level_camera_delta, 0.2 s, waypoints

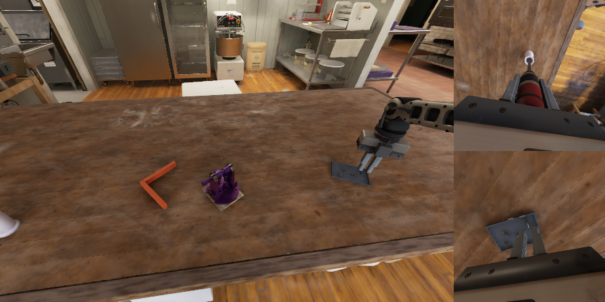R 462 437 428, -2 100 -5, 90 0 -43, 12. L -579 178 237, 0 100 0, 12 0 -99, 37. Base. Camera 473, 0 65 76, 100 0 0

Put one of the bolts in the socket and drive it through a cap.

R500511500500508501497 L500499500500500500463 B500500500
